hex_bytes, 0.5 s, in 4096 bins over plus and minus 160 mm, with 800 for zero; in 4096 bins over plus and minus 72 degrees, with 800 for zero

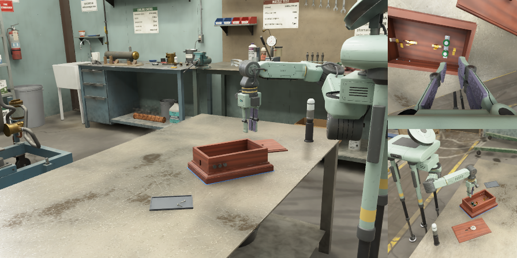R 219 420 1501, 1 100 0, 86 -1 51, 26. Base. Camera 1359, -1 27 96, 100 3 0

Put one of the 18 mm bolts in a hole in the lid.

5E72A78FA7FD8075C9DAB800800800
